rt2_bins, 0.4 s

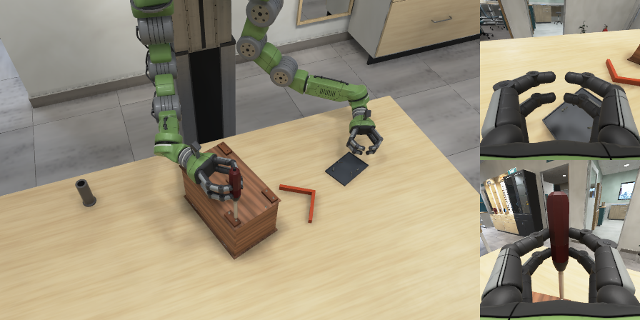R 732 -152 1123, 87 50 7, 50 -87 -3, 23, tips 18 -20 145, 18 18 145, -18 19 145, -18 -20 145. L 567 420 860, 91 -33 -26, -35 -94 0, 12, tips 18 14 131, 18 -14 131, -18 -14 131, -18 14 131. Base. Camera 1341 -361 1988, -61 23 -76, 34 94 0

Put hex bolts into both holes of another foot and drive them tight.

0 128 128 120 128 128 128 239 128 128 128 128 128 128 128 128 128 128 128 128 128 128 128 128 128 128 231 128 128 128 128 128 128 128 128 128 128 128 128 128 128 128
